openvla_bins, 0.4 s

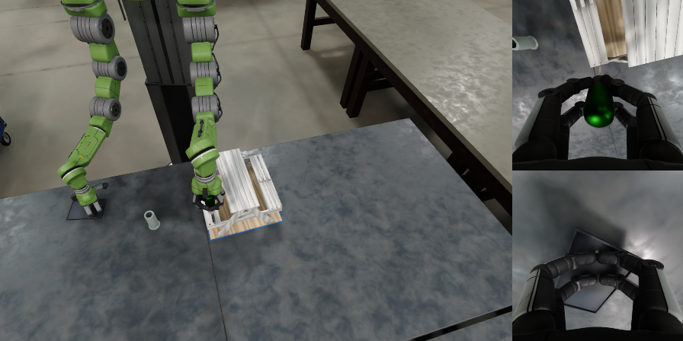R -703 170 1331, -5 65 76, 52 67 -53, 0, tips 18 -8 128, 18 7 128, -18 9 130, -18 -8 130. L -162 116 1049, -4 65 76, 100 3 4, 7, tips 23 10 142, 18 -13 143, -18 -5 141, -18 11 142. Base. Camera 1909, 0 -62 -78

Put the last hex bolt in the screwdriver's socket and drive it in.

128 128 128 128 128 128 0 128 131 126 128 125 127 128 125 126 128 130 126 128 128 128 128 128 128 0 128 128 128 128 128 128 128 128 128 128 128 128 128 128 128
